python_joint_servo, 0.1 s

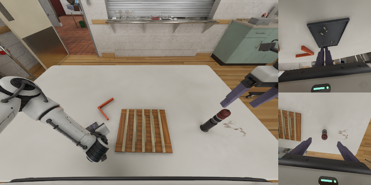R joints 71 81 -53 112 -85 108 -149, 369 -414 276, 0 0 -100, 0 -100 0, 114. L joints 80 25 -141 126 29 -104 -15, 370 282 35, 58 51 -64, -66 75 0, 6. Torso joints 383. Base. Head 0 48. Camera 149 0 590, 67 0 -74, 0 -100 0
right.servo_j([1.247, 1.414, -0.925, 1.963, -1.491, 1.887, -2.593])
right.gripper.move(0.114)
left.servo_j([1.401, 0.442, -2.467, 2.192, 0.502, -1.809, -0.266])
left.gripper.move(0.006)
torso.move(0.383)
base.move(0.000, 0.000, 0.000)
head.move(-0.001, 0.838)

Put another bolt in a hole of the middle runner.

right.servo_j([1.246, 1.414, -0.926, 1.963, -1.492, 1.885, -2.593])
left.servo_j([1.461, 0.473, -2.320, 2.187, 0.667, -1.736, -0.350])
left.gripper.move(0.000)
